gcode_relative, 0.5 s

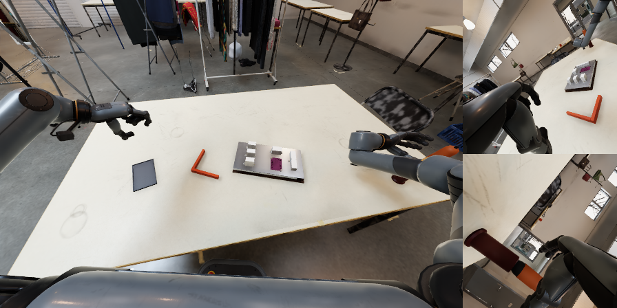R 525 -696 154, -62 -79 -4, 79 -62 -2, 96, tips 17 -12 122, 29 106 123, 6 107 125, -18 107 121. L 521 333 244, 22 -26 -94, -61 72 -34, 27, tips 17 -16 108, 27 -77 109, 6 -44 75, -13 -41 66. Base. Camera 127 3 603, 64 2 -77, 4 -100 0

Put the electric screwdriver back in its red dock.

T1 G91 G1 X10.9 Y15.9 Z-0.4 A0.0 B0.0 C0.0 S95.4
T2 G91 G1 X0.3 Y-0.4 Z-0.2 A0.0 B0.0 C0.0 S27.8
M100 (base) 0.0 0.0 0.1
